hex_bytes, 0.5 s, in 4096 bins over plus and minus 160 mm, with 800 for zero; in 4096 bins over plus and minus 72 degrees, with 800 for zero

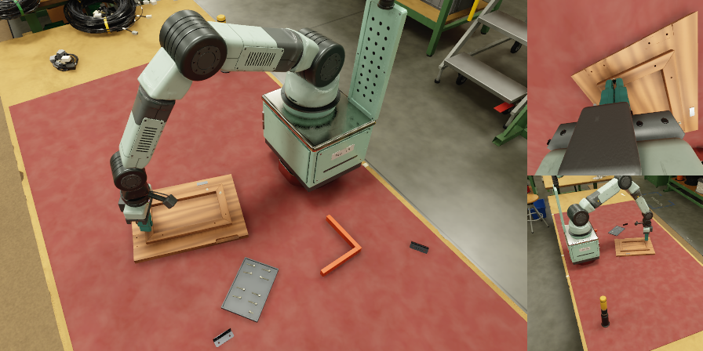R -326 878 585, -6 100 0, 1 0 100, 6. Camera 1690, -1 76 65, 100 1 0

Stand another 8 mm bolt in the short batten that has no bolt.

7777FC826800800800FFA
